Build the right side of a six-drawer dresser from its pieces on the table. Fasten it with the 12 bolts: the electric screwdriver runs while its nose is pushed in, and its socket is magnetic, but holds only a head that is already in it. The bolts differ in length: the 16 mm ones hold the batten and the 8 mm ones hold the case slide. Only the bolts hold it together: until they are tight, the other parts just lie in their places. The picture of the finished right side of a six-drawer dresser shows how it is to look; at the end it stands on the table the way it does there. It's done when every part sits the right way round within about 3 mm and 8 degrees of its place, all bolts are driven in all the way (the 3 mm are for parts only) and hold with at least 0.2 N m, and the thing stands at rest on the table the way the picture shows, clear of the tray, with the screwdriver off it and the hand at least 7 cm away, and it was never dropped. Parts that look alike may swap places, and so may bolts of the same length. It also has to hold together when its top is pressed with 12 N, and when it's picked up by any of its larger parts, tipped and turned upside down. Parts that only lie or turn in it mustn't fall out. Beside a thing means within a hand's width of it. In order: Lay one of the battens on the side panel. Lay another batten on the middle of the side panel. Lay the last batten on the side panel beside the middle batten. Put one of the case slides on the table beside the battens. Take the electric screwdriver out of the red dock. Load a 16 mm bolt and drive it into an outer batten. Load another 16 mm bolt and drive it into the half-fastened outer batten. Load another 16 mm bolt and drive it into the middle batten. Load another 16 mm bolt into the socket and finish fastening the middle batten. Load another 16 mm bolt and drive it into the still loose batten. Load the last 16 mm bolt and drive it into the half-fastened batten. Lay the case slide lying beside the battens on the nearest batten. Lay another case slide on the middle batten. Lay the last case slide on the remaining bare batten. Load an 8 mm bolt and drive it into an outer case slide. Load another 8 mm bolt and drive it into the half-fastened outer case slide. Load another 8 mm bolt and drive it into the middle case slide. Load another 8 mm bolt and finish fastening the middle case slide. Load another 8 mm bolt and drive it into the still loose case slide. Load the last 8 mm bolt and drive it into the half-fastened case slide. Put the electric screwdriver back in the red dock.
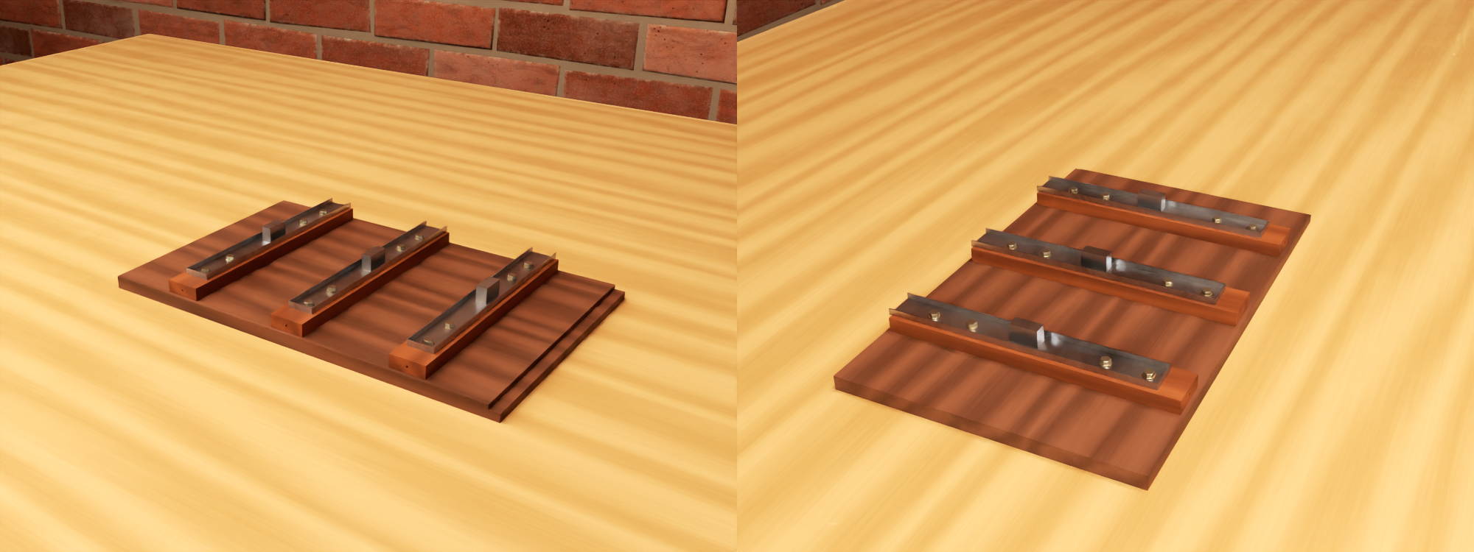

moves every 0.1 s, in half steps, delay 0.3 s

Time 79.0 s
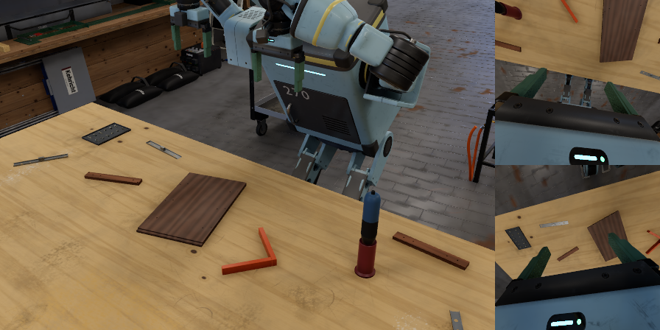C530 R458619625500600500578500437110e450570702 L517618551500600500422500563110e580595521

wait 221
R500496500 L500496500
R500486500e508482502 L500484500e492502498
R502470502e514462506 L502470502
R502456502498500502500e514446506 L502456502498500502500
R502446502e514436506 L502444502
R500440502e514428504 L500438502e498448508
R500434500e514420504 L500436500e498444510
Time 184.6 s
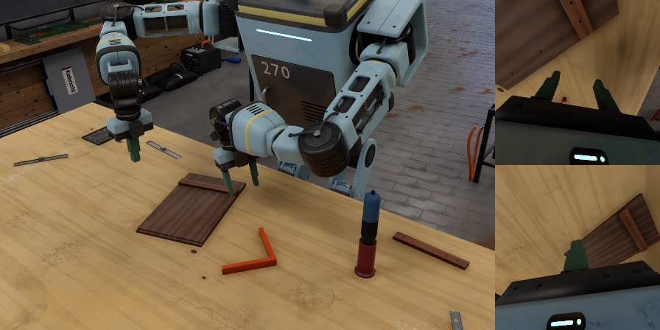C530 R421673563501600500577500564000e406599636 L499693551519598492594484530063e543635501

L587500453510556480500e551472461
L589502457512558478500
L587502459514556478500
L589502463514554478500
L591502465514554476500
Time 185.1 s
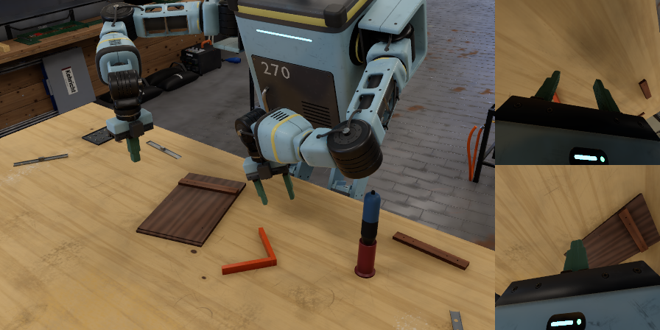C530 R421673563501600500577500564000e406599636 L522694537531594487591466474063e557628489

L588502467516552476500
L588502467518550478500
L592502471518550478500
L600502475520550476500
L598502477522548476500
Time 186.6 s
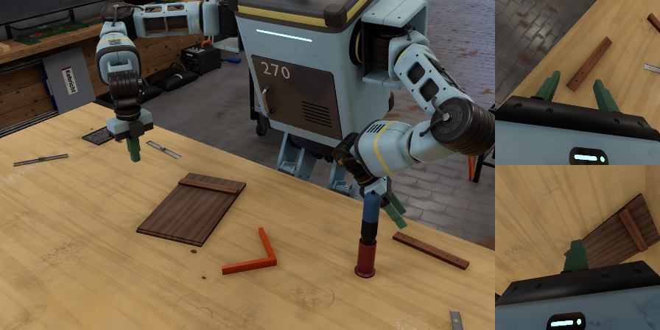C530 R421673563501600500577500564000e406599636 L598696517561575474470492405063e607614481

L508514498502504498500
L500508500
L500504500
hold
hold
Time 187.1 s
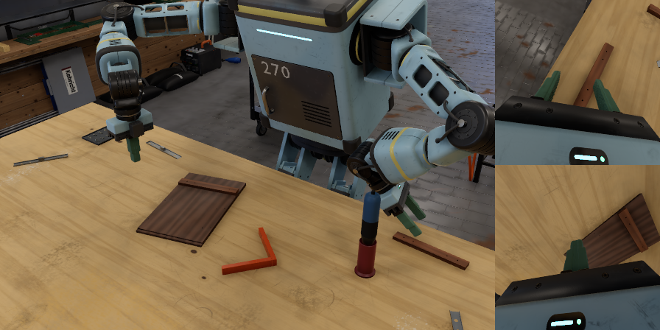C530 R421673563501600500577500564000e406599636 L605700516563573473460500408063e613616483

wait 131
L502500500500498500482
L504498498496492504500
L506496494488484508500
L508494490478474514500e556498523
L512494486472462520500e581500537
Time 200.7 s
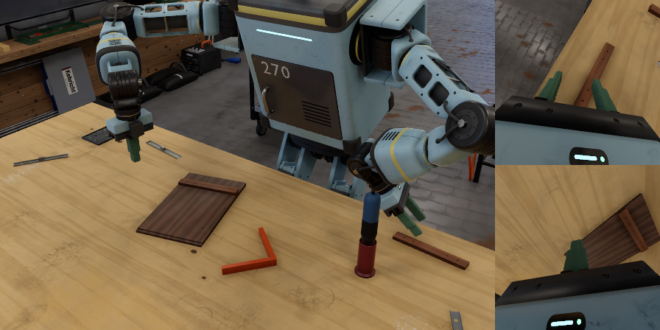C530 R421673563501600500577500564000e406599636 L605700516563573473462499408050e613616483

L520492482466452523500
L520490480462448523500e575482543
L518490480462446523500
L520492482462444523500
L518490482464444525500
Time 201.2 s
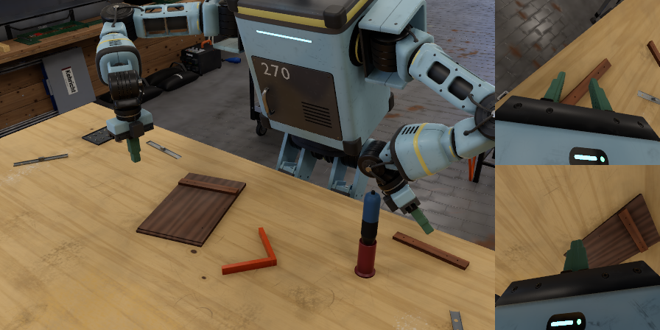C530 R421673563501600500577500564000e406599636 L609697511558577475502468405045e633613492

L516488482464444525500
L516490482466444523500
L516492484468442524500
R500500500 L514494484468442522500
L514494486468442522500
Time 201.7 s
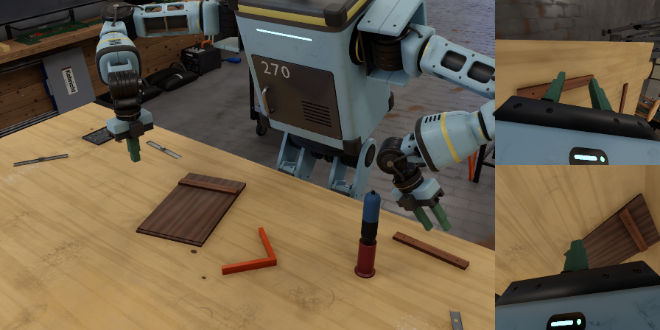C530 R421673563501600500577500564000e406599636 L613695507553582478552448433045e644607500

L512494488468440522500
L510494490470438522500
L508494488472440522500e524488532
L506496488472438522500
L506496490474438522500
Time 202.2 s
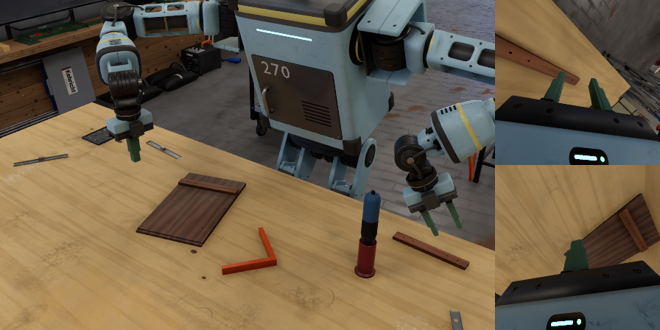C530 R421673563501600500577500564000e406599636 L617693503546587481588453496045e654599511

L506496492474438520500
L504498492476436520500
L502498492476436520500e516500528
L502498492478434518500
L502498494478434518500
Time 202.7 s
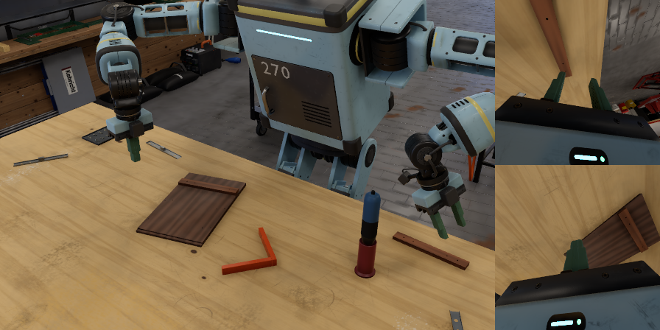C530 R421673563501600500577500564000e406599636 L619692500538591484579477557045e659597518

L502500496480434518500
L500498496480434518500e514504530
L498500498482432518500
L498500498482432518500
L496498496482432516500e510508524
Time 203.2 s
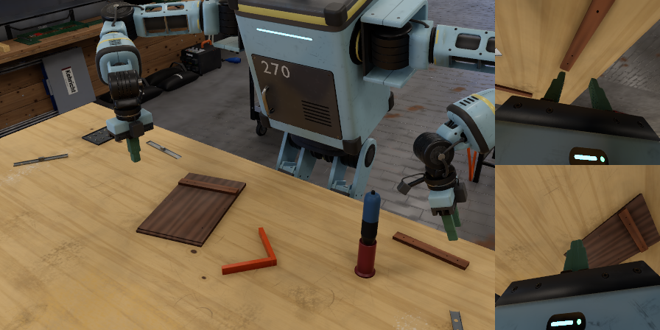C530 R421673563501600500577500564000e406599636 L619692498531594487531503595045e663597525

Re502492496 L496502498484432516500
L494502500486434516500
L494502502488432516500
R502508504502500500500 L494508506490432514500
L490504502488430514500
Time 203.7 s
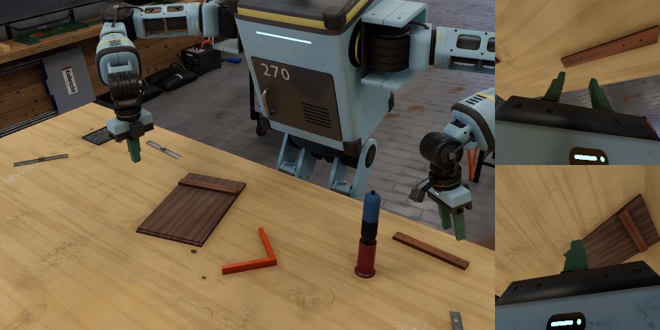C530 R421673563500600499577500564000e405599636 L618691498524596489472518594045e665599530

L492504504490430514500e502500506
L492504504492432514500
L488506504492430512500
L486506506494430512500e498496494
L486506506494430512500
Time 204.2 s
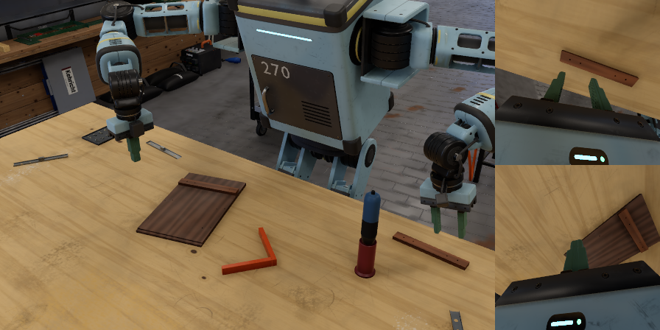C530 R421673563500600500577500564000e406598636 L616693499516599494415517550045e666599533

L486506508496430512500e498496496
R500502500 L484508510496428512500
L482508510498430510500e496494490
L480508508498430510500
L480510510500430510500e494494486
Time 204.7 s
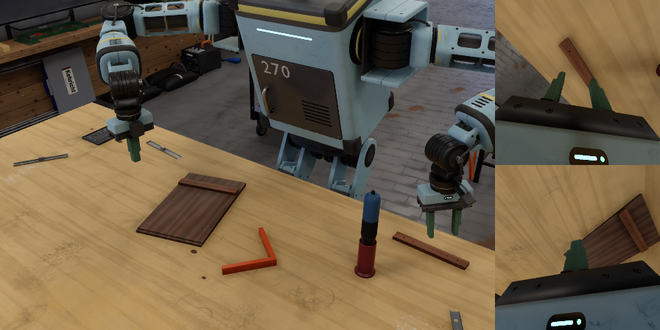C530 R421673563500600500577500564000e406598636 L612695501509600497401509492045e666599532

L482514508500438508500e492488476
L486522508502448506500e488490470
L490526506502464506500
L494528504500478504500e488500474
L498522500
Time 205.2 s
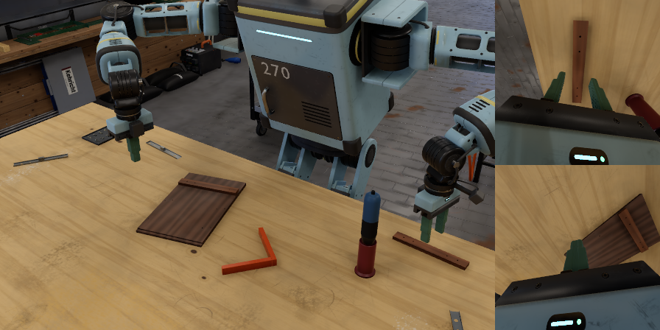C530 R421673563500600500577500564000e406599636 L607699503502600500427501432045e663597526

L500516500
hold
hold
hold
hold
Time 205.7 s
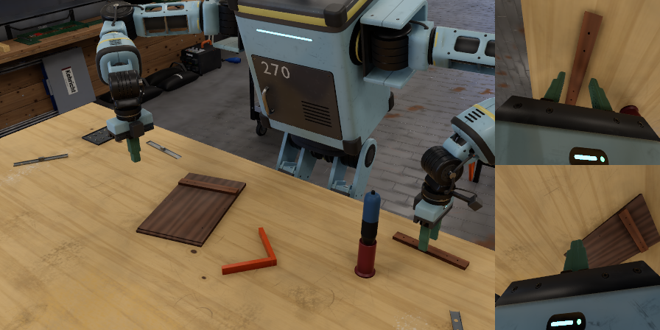C530 R421674563500600500577500564000e406598636 L606704504500600500434500425045e661598522

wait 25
L500502500500500500492
L502504498
L504506496
L506508496e494496490
L506508496
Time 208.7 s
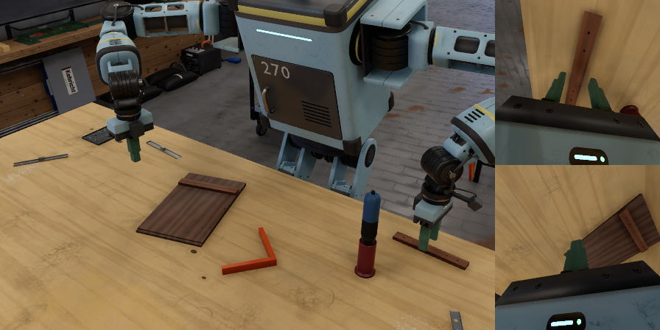C530 R421673563500600500577500564000e406598636 L606704504500600500434500425037e661598521

L504508496
L502508498
L502508500
L502506500
L500506500
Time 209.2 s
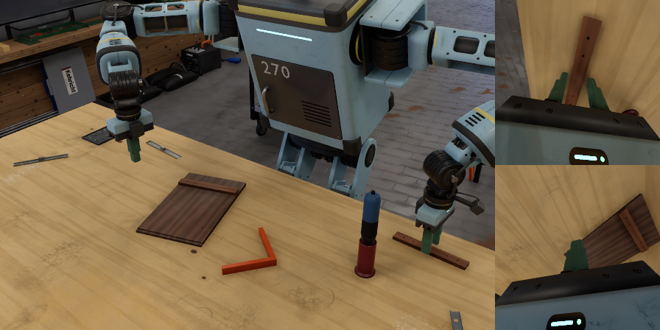C530 R421673563500600500577500564000e406598636 L607706503500600500434500425037e660597520

L500508500
L500506500
L500504500
L500504500
L500504500
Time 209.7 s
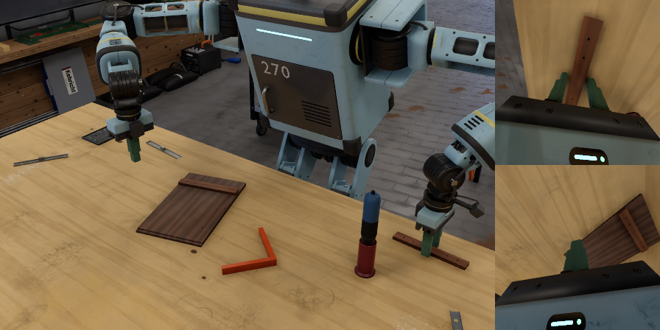C530 R421673563500600500577500564000e406598636 L608708503500600500434500425037e659598518

L500504498
L500504498
L500500500
hold
hold
hold
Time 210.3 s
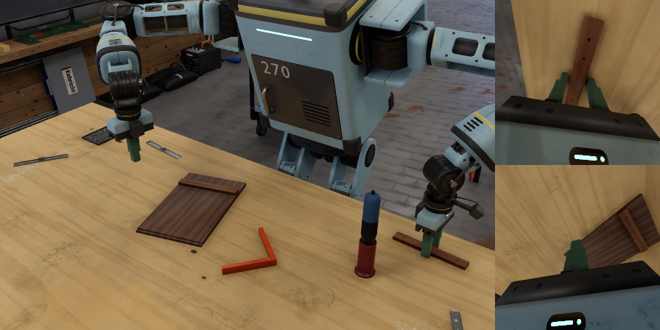C530 R421673563500600500577500564000e406598636 L607709503500600500434500425037e659598518

hold
hold
L500500498
L500496498
L500492498500500500462
L500494500
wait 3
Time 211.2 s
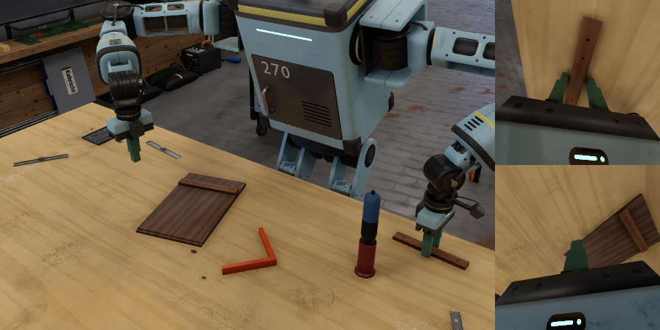C530 R421673563500600500577500564000e406598636 L608708502500600500434500425025e659598518

L500494500
L500486500
L500476502
L500472500
L500480500
hold
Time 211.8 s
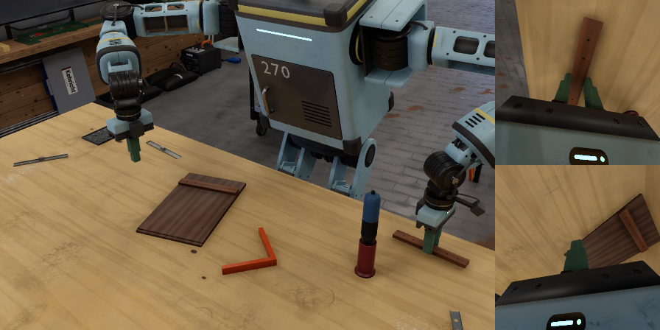C530 R421673563500600500577500564000e406598636 L607705502500600500434500425024e660597520

L500500500
hold
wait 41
L492500504500504500500
L482500510500510500500
L466498517500520500500
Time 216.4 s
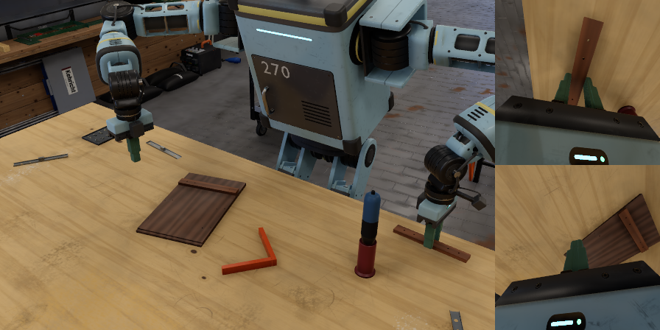C530 R421673563500600500577500564000e406598636 L607702502500600500434500425024e661596522

L448496525500530500500
L432496533500538500500
L421498539502544500500
L417498543502546500500
L417496543500546500500
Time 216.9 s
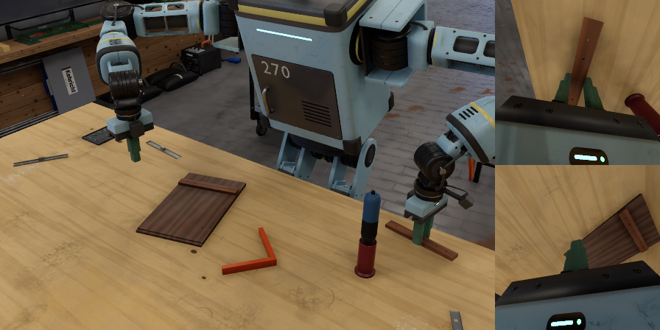C530 R421673563500600500577500564000e406598636 L600702506500600500423500436024e658597517

L419498539500546500500
L417500535500548500500
L418498531500546500500e403536433
L416494529500546500500
L416494527500546500500
